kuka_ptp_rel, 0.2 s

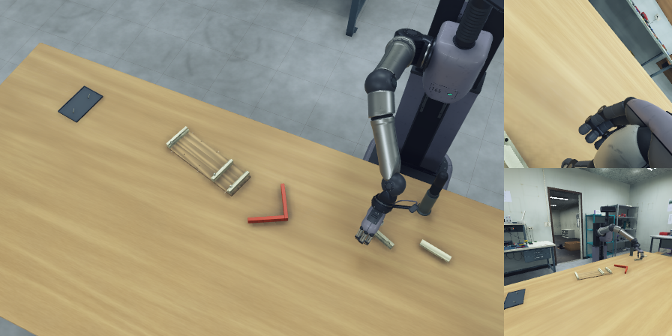R joints 112 8 36 70 89 40 -98, 655 -56 52, 0 1 -100, 98 -22 0, 30, tips 13 18 104, 17 61 105, 4 61 105, -10 62 102. Torso joints 683. Base. Camera 1427 -82 1552, -48 -23 -85, -43 90 -1

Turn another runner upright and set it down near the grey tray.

PTP_REL {A1 -0.54, A2 0.24, A3 0.11, A4 -0.75, A5 0.34, A6 -0.21, A7 -0.84}
SET_base({forward -28.1, left 24.3, turn_left 0.00})
